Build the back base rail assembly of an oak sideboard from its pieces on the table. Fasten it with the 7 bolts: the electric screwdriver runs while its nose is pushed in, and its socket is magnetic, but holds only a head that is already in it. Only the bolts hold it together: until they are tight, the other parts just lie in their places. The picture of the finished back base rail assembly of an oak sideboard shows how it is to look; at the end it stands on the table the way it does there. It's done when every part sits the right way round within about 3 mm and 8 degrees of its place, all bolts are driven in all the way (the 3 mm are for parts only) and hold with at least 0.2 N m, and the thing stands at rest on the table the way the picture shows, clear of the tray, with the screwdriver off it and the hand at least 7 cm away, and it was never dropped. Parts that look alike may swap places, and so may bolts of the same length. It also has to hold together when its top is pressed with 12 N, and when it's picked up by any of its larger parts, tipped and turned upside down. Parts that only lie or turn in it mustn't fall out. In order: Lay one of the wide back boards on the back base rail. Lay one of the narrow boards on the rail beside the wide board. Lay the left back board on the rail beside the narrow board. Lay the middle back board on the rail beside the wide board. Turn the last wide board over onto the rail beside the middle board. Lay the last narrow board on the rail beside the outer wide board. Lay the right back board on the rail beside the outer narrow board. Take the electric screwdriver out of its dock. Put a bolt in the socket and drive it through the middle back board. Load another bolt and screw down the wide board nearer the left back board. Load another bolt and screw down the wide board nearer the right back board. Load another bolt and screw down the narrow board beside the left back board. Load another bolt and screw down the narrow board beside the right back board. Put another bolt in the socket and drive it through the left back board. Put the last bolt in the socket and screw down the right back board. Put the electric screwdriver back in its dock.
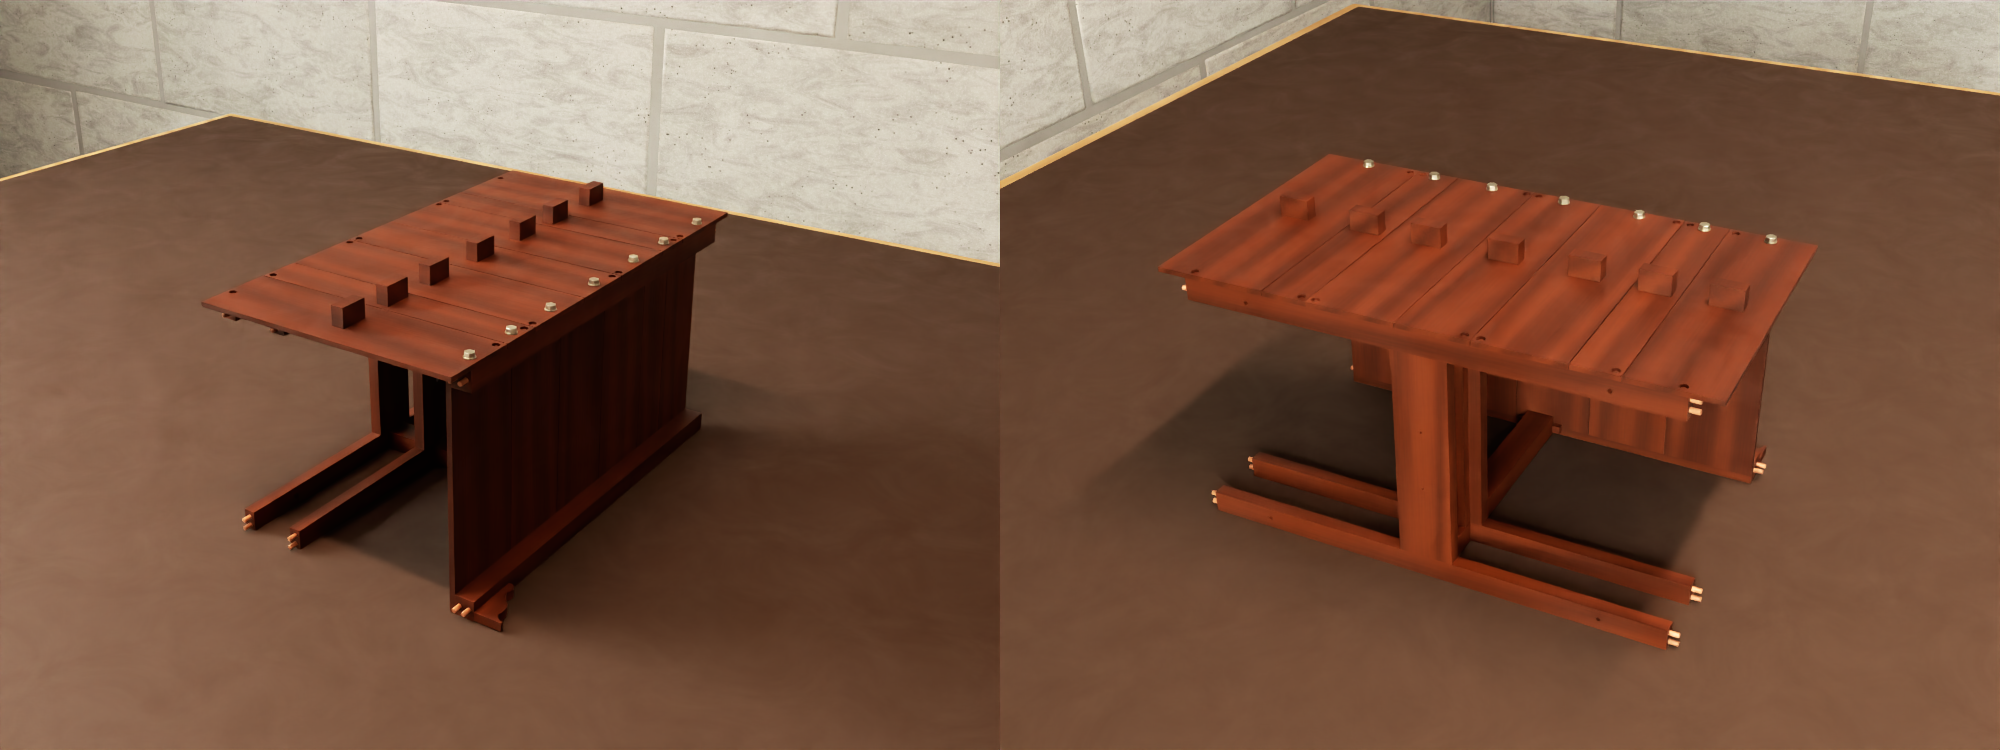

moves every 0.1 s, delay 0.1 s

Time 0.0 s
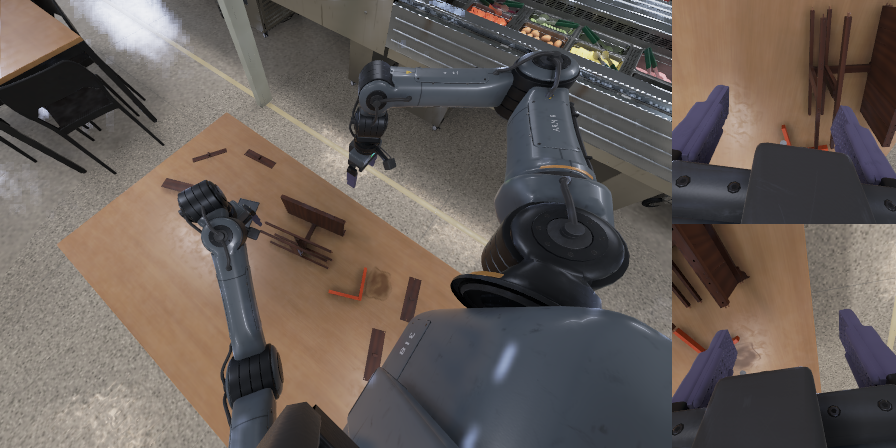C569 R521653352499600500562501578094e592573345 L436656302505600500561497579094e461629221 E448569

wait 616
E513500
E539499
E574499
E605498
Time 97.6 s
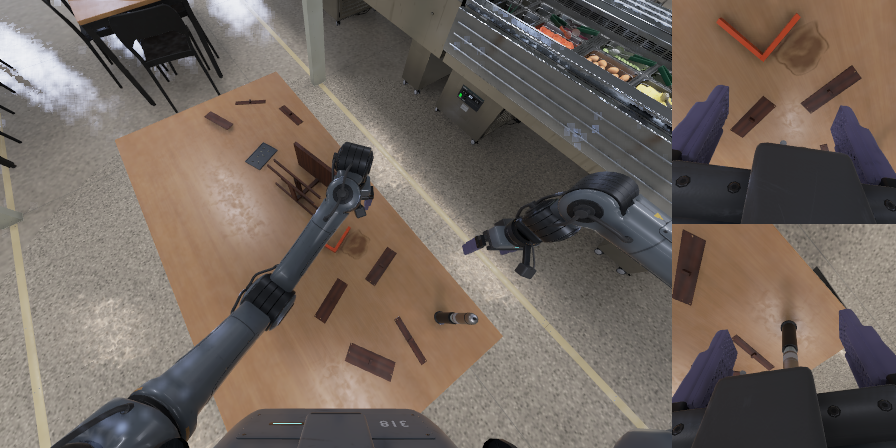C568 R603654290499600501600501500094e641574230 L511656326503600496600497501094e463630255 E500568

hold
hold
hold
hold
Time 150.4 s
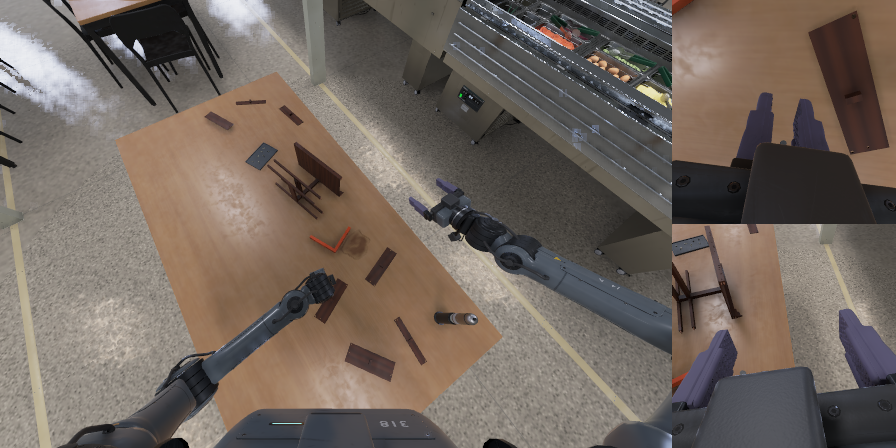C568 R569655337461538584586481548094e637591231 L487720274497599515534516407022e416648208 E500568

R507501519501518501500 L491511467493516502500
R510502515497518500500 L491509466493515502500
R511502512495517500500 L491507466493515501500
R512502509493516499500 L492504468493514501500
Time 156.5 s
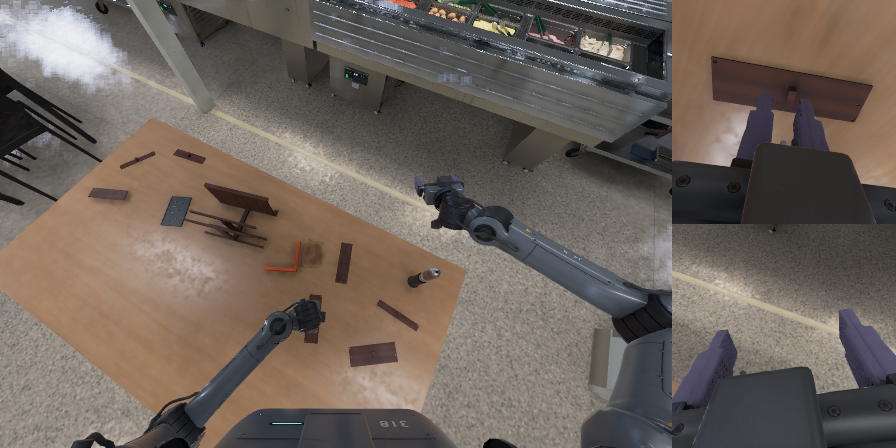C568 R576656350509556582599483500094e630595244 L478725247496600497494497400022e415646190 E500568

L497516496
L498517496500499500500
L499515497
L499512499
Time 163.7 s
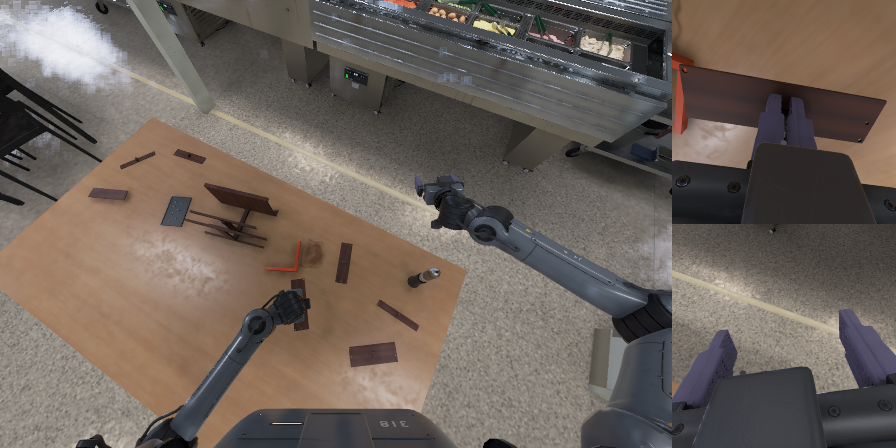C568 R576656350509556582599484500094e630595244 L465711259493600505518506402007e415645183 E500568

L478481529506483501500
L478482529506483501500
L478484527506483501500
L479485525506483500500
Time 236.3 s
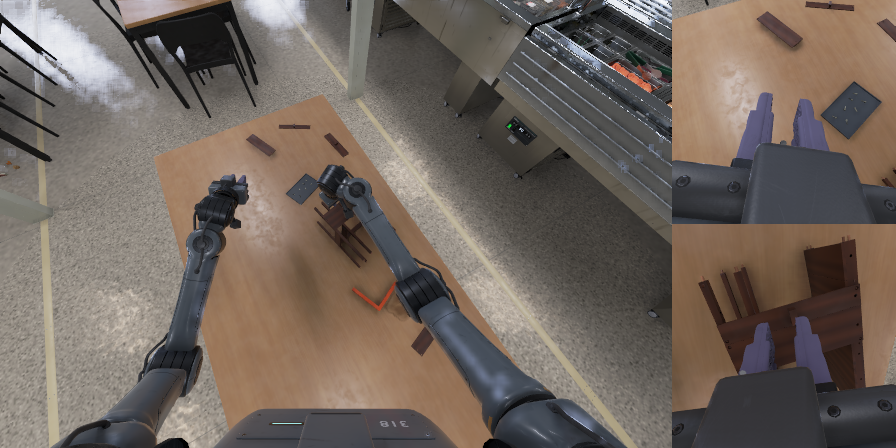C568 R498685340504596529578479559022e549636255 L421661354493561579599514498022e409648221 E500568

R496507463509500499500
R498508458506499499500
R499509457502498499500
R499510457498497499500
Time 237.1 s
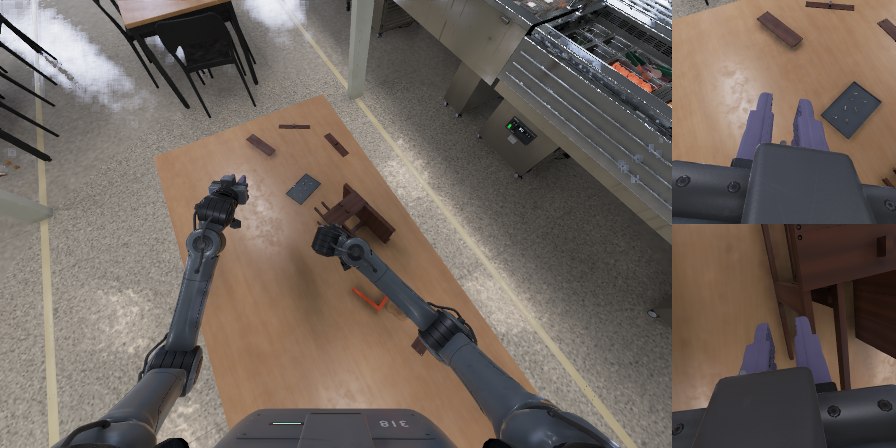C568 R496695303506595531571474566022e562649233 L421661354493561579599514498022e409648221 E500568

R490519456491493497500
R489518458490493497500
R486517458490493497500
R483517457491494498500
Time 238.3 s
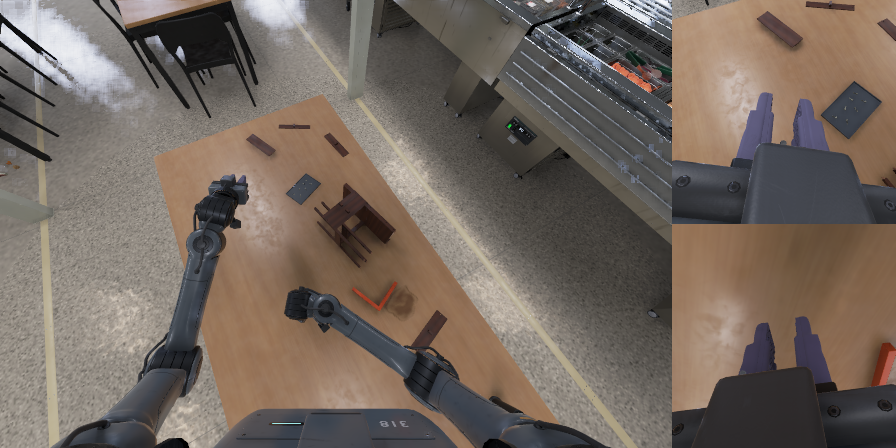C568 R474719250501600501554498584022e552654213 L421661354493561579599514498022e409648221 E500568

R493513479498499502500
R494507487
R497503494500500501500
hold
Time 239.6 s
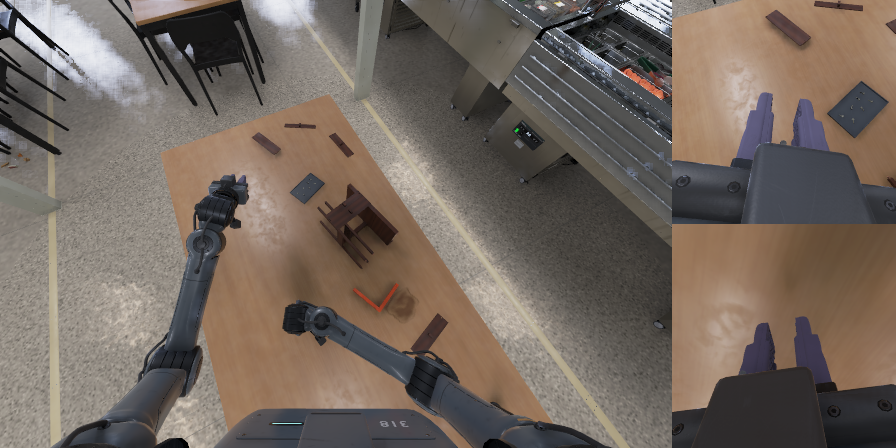C568 R472723242499600500550501586022e555654213 L418661350490561579599514502022e412648215 E500568

B494471560
B494474555
B495480543
B497488526
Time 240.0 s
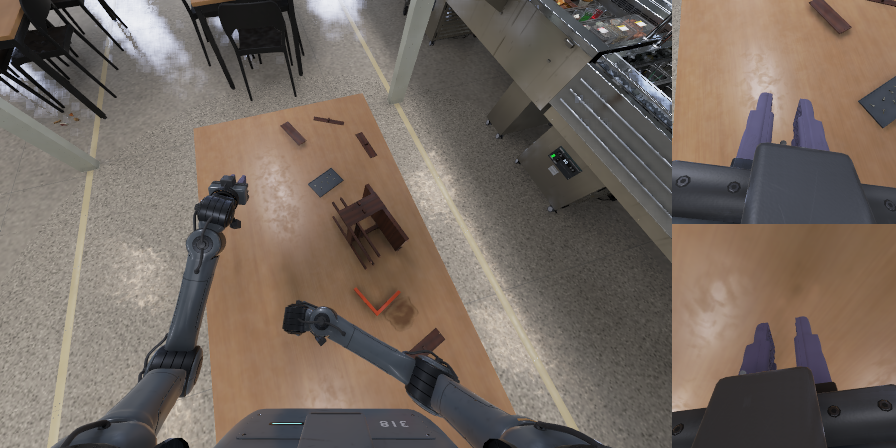C568 R469722242499600500549501587022e552652215 L413659349489561579599514504022e409647214 E500568

B498495512
B497494515
B493487530
B488479547
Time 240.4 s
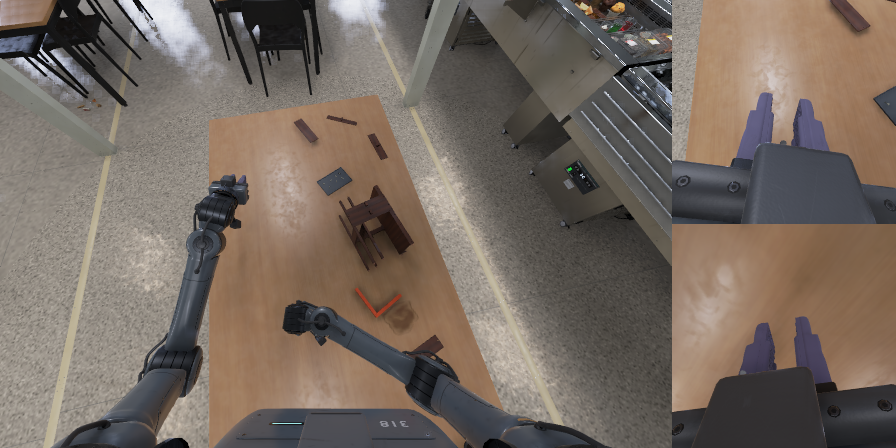C568 R470721243499600500550501586022e553652214 L416659351490561579599514502022e410646216 E500568

B485474558
B485473561
B487476555
B490481542
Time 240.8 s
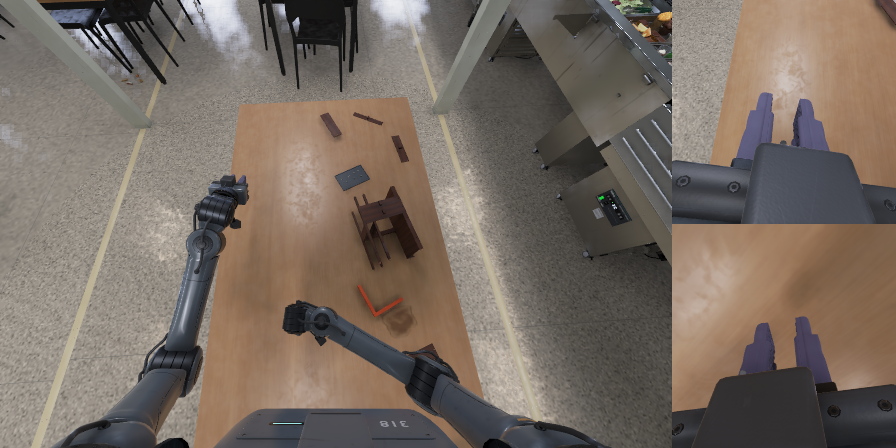C567 R473720245499600500550501587022e555650216 L419658353490561579599514502022e412645220 E500568

B494489524
B497496511
B495496515
B489490532
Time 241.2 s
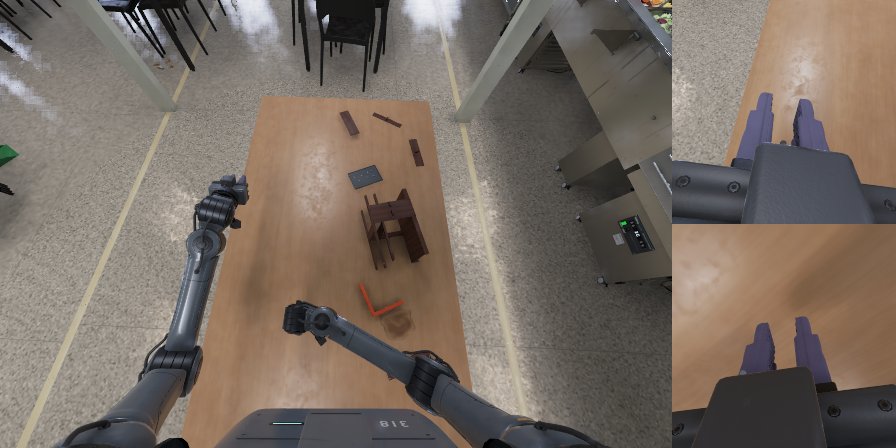C568 R473719245499600500552501585022e554650214 L421657354492561579599514500022e411644220 E500568

B483483549
B480479558
B479479560
B481482555
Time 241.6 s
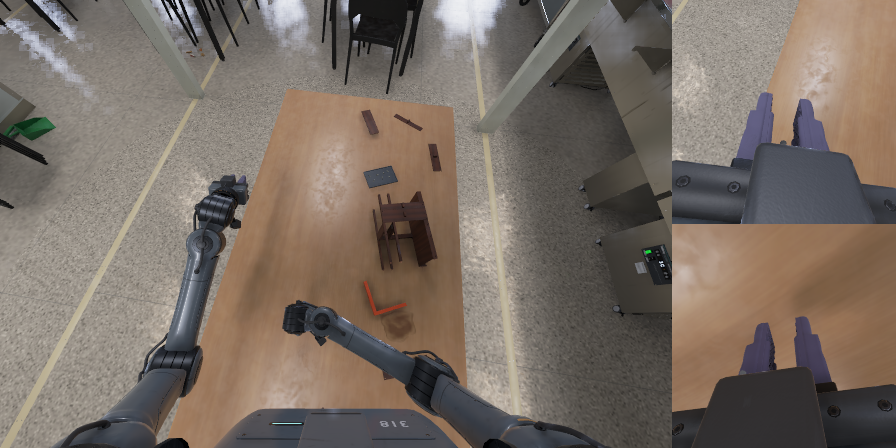C569 R474724237499600499548501588022e557655210 L417662344488561578599514504022e414649207 E500568

B485486543
B491491526
B496496511
B494497514
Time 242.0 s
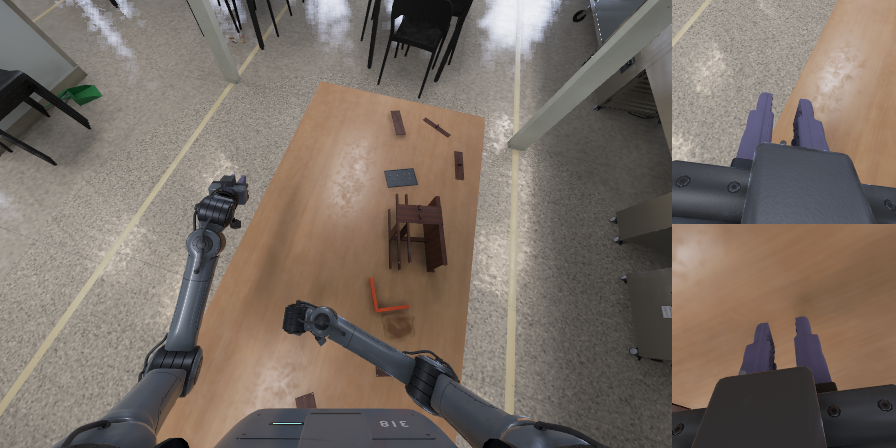C568 R471720246499600500553501585022e552650215 L420658356493561579599514499022e409645223 E500568

B487494530
B480489548
B475485558
B474484561
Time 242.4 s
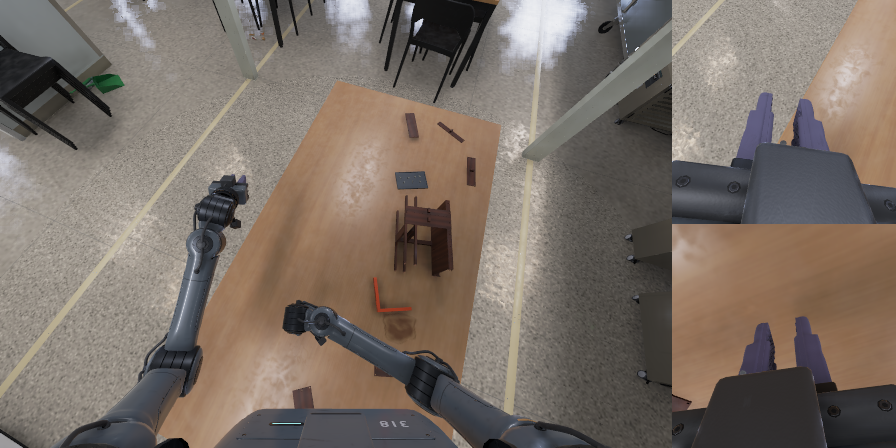C568 R473719243499600500550501586022e555650213 L419657351490561579599514502022e412644218 E500568

B476486556
B481490545
B488494528
B495497513
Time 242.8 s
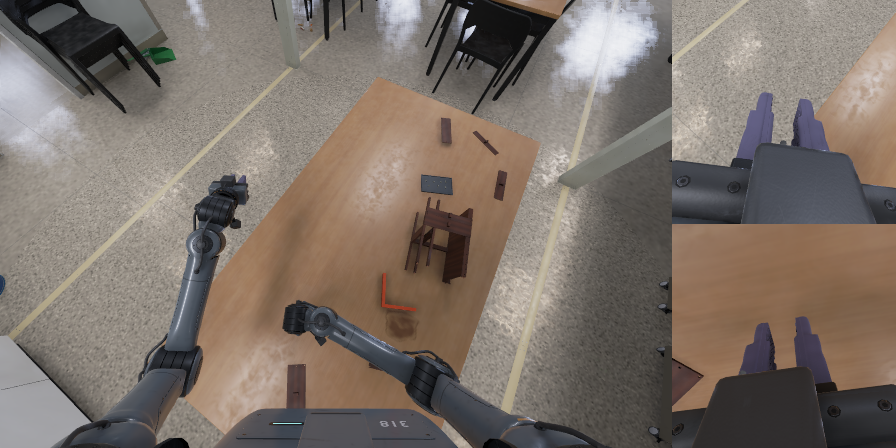C568 R472720243499600500551501586022e553650213 L419658352491561579599514501022e410645219 E500568

B494498513
B487497528
B478495546
B472493558
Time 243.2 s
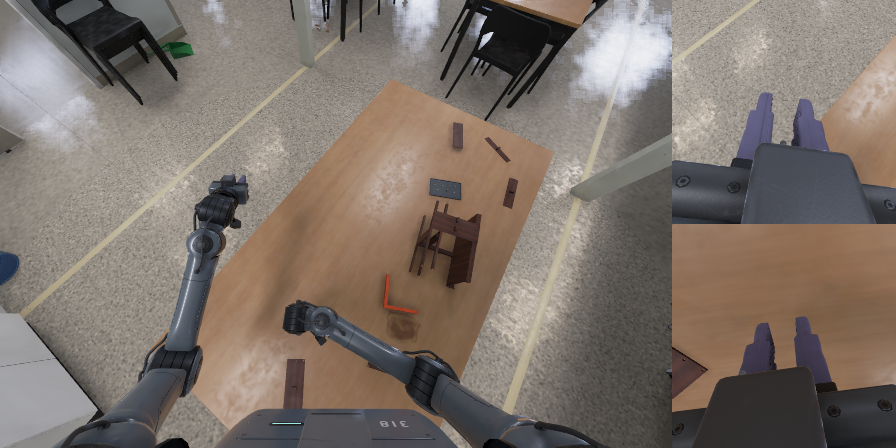C568 R474721242499600500551501586022e555652212 L420658351490560579599514501022e412646217 E500568

B470492561
B473493557
B478494546
B486496529
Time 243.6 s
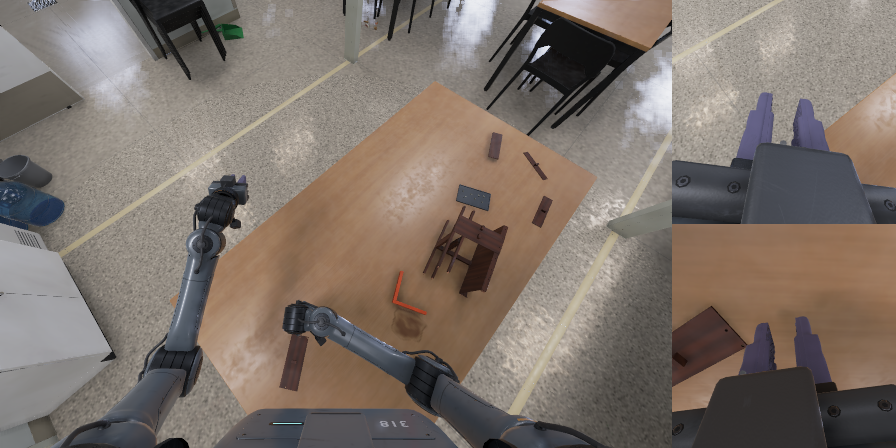C568 R475724239499600500551501586022e557654210 L422661348491561579599514501022e414648215 E500568

B494499513
B495501513
B488501527
B479501545
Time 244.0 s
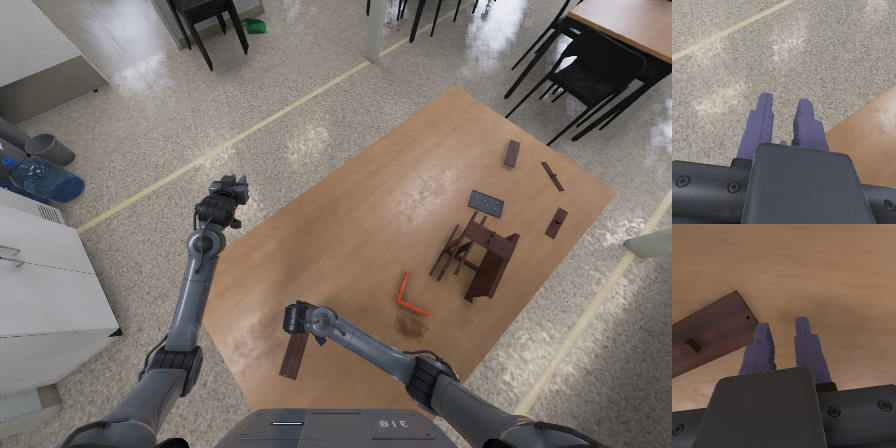C568 R467722244499600500553501585022e548653212 L416660353492560579599514499022e404647220 E500568

B473500557
B471500561
B472500558
B477501548
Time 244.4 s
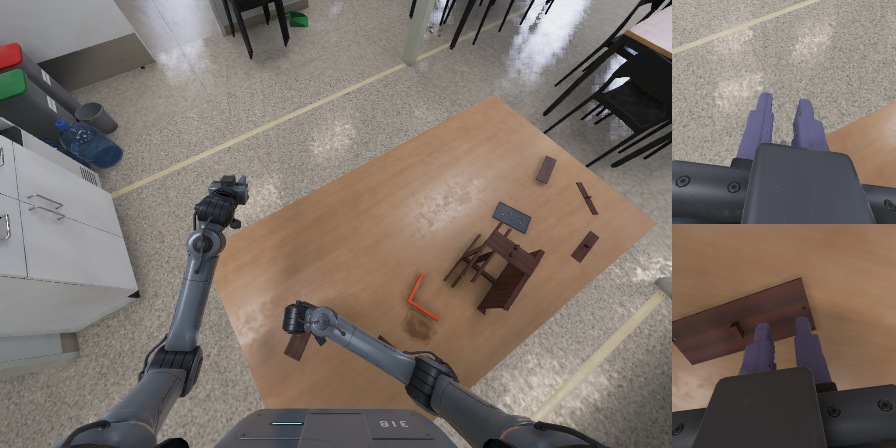C568 R474720244499600500551501586022e556651214 L420658352490561579599514502022e412645219 E500568

B485501533
B494500515
hold
hold
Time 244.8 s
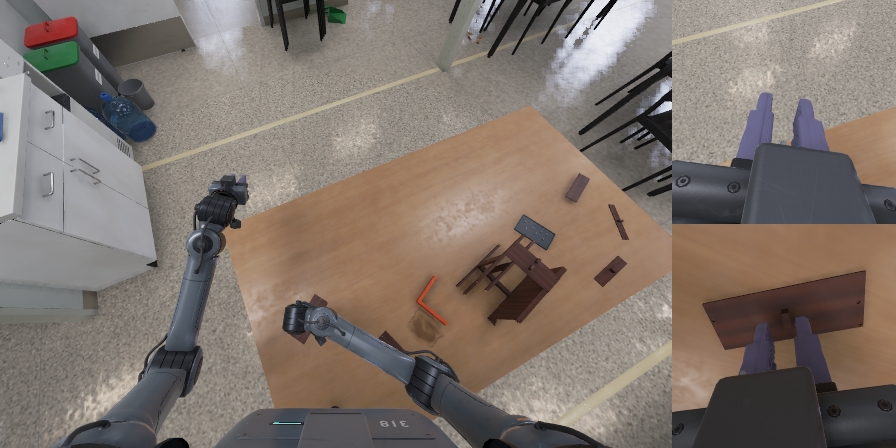C568 R469721249499600500552501585022e551651219 L418658359492561579599514500022e408646226 E500568

hold
hold
hold
hold
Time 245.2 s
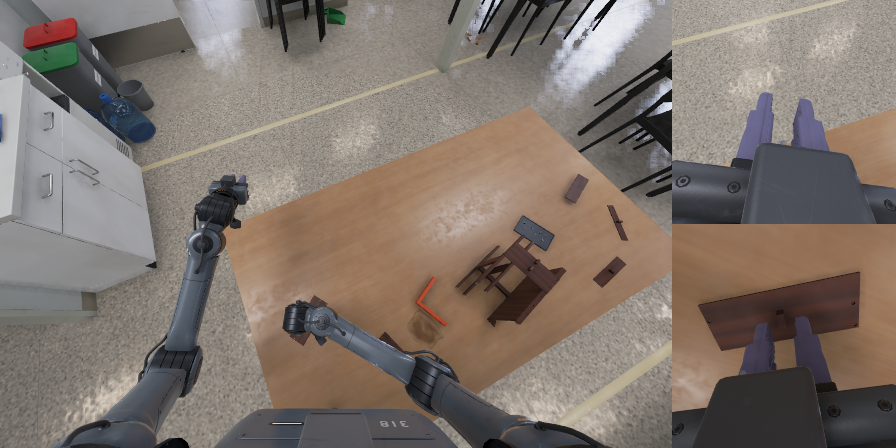C568 R469721250499600500552501585022e551651219 L418658359492561579599514500022e408646226 E500568

hold
hold
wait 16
R500502499
R501506498
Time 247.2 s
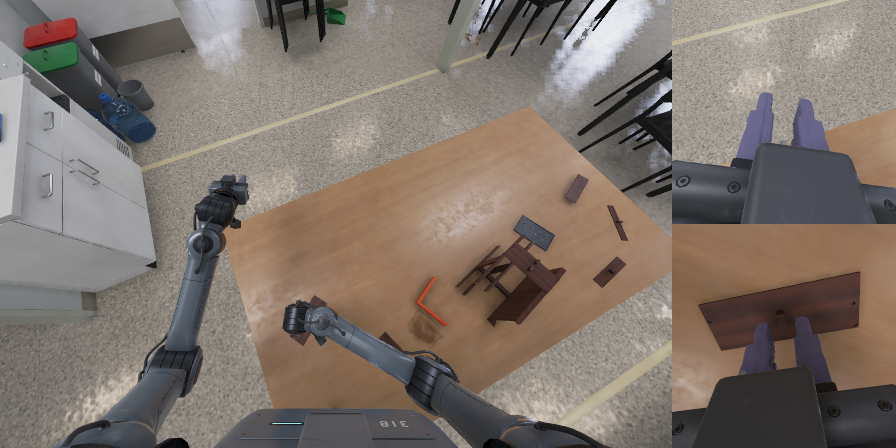C568 R470721250499600500552501585022e551651219 L418658359492561579599514500022e408646226 E500568

R502511497500499500500
R503514497
R502516497500499500500
R501516497500499500500
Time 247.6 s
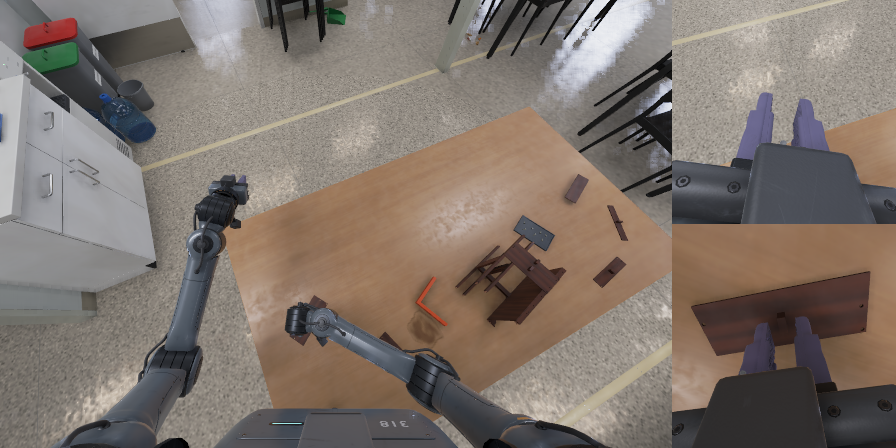C568 R471727248499600500551501586022e551651220 L418658359492561579599514500022e408646226 E500568

R501513498
R501509500
R501506500
R500504499
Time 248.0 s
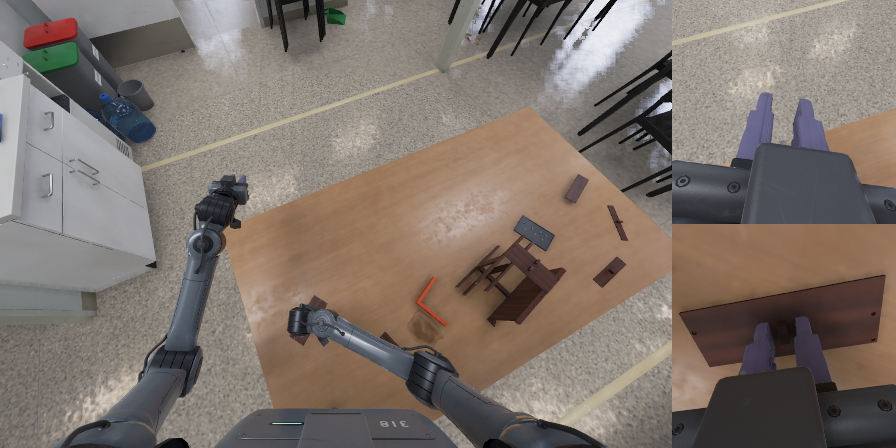C568 R471731248499600500551501586022e551651221 L418658359492561579599514500022e408646226 E500568

hold
hold
R500499500500499500478
hold
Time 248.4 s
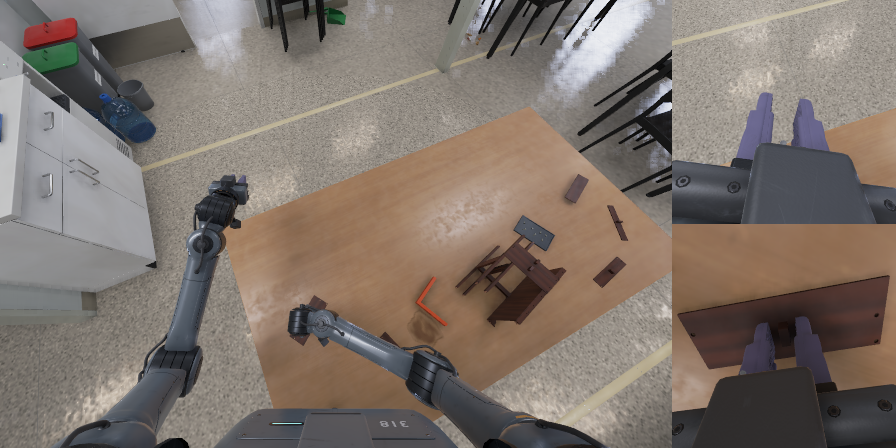C568 R471732248499600500551501586022e551651222 L418658359492561579599514500022e408646226 E500568

R500500500500500500500
hold
hold
hold
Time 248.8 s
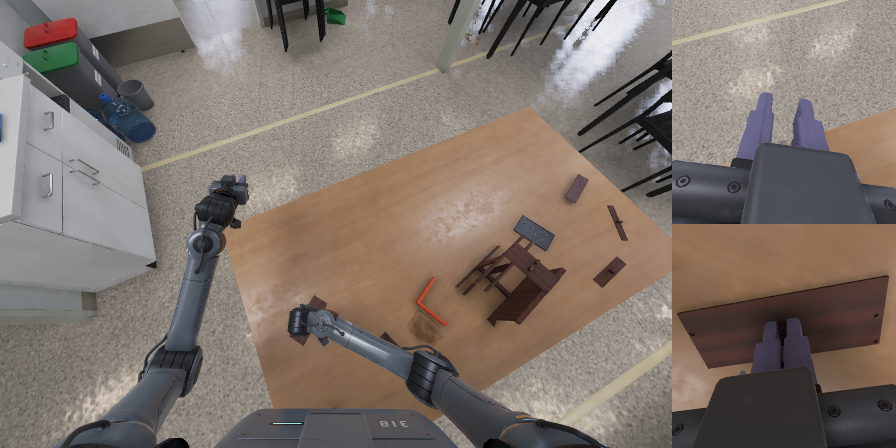C568 R471732248499600500550501586007e551651222 L418658359492561579599514500022e408646226 E500568

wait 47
R500497501
R500492502
R500484502
R501476502
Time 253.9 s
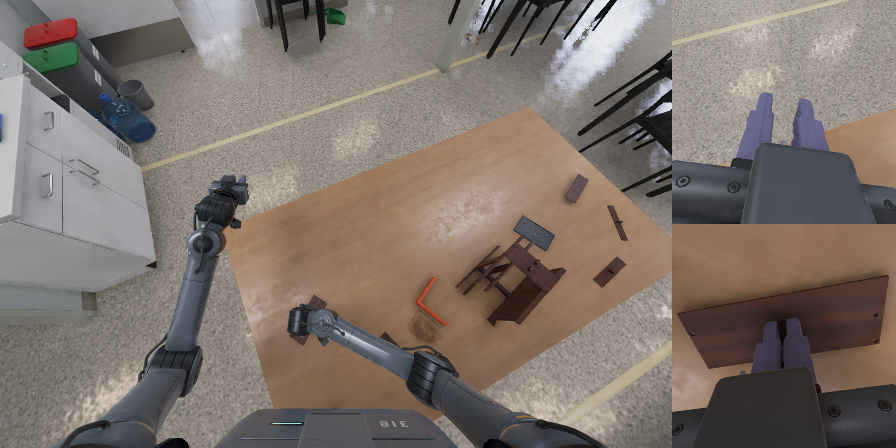C568 R471730248499600500550501586007e552651220 L418658359492561579599514500022e408646226 E500568

R505473505501501499500
R512474509502502499500
R521477516504503498500
R529481522505504497500
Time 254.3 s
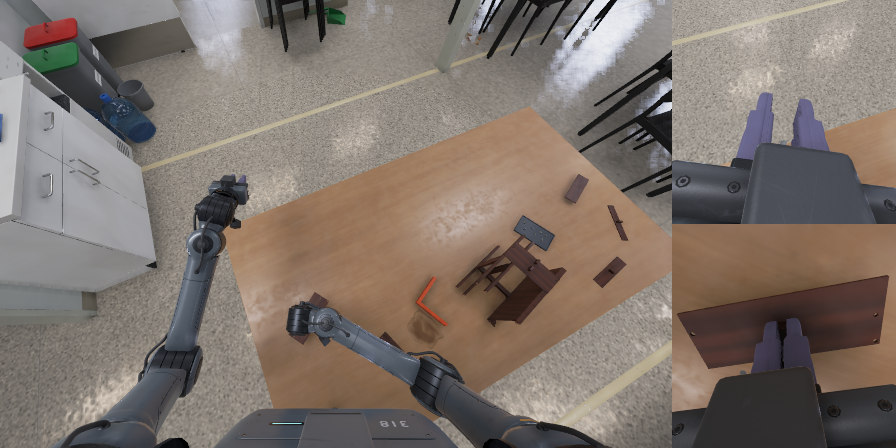C568 R473719250499600501552499586007e554652218 L418658359492561579599514500022e408646226 E500568

R534485527506505497500
R537487530506505497500
R539488529506505497500
R540489527507506497500
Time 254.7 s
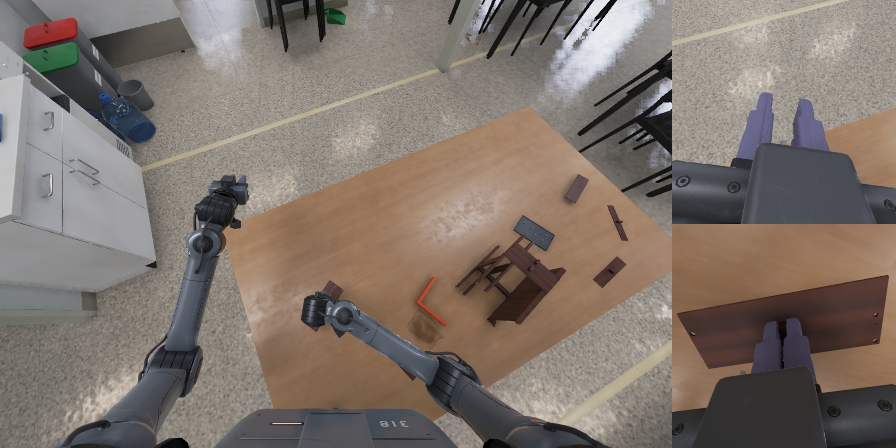C568 R487712261504599510557490582007e564652218 L418658359492561579599514500022e408646226 E500568

R541491526507507497500
R542491529506507497500
R541490529505507498500
R542489528505507498500
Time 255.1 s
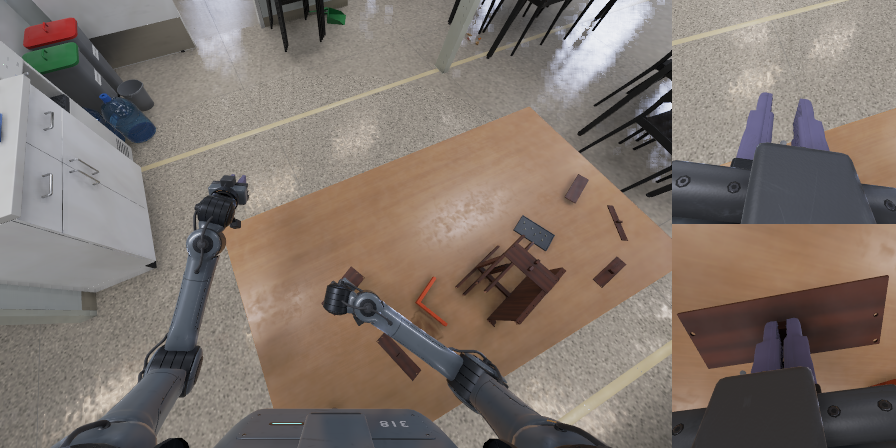C568 R507707275510598519565479573007e579649219 L418658359492561579599514500022e408646226 E500568

R543489526506507497500
R543489525505508497500
R543490525505508497500
R544493524504508497500
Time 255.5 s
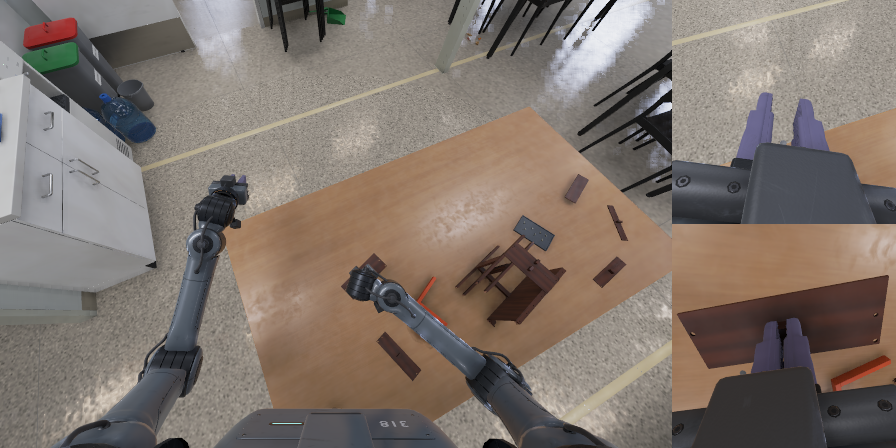C568 R526703287516596525572472563007e588647219 L418658359492561579599514500022e408646226 E500568

R546492524504509498500
R547491523504510498500
R546491521504511497500
R545493520503512497500
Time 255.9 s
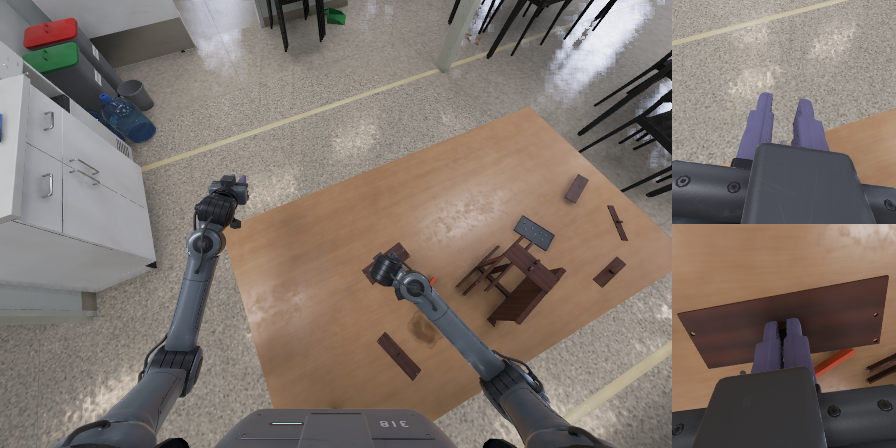C568 R543700296521594528578466553007e592645217 L418658359492561579599514500022e408646226 E500568

R544493519502512497500
R545491516502512497500
R546491514502513497500
R547492513502513498500
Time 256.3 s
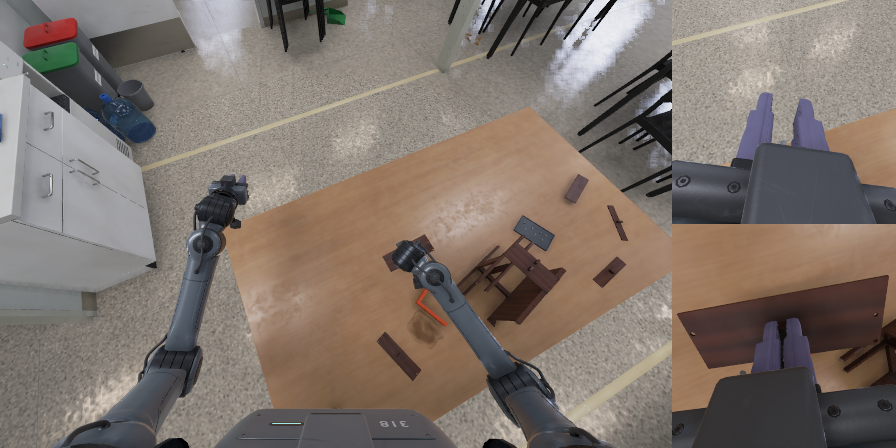C568 R565696305531591526585461534007e595644216 L418658359492561579599514500022e408646226 E500568

R547492514502513498500
R547491514502514498500
R547491512502514498500
R546491508502514499500
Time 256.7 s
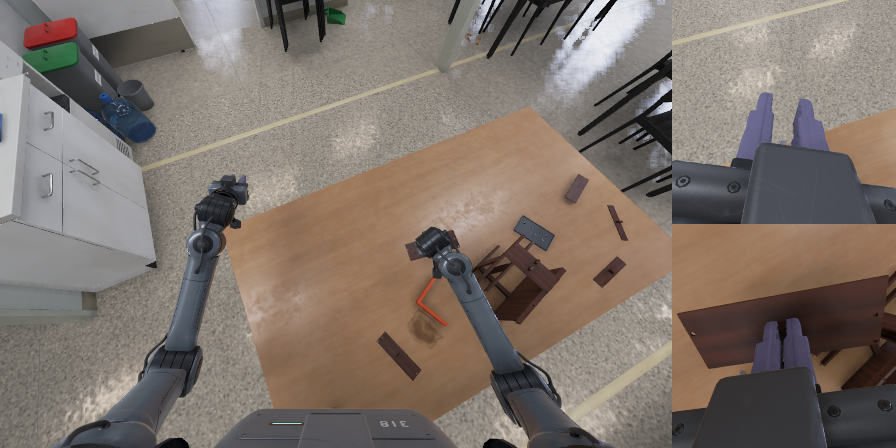C568 R583693311538590522589458517007e595643217 L418658359492561579599514500022e408646226 E500568

R547490506502514499500
R547490505501515500500
R547489504501515500500
R546488502502514501500
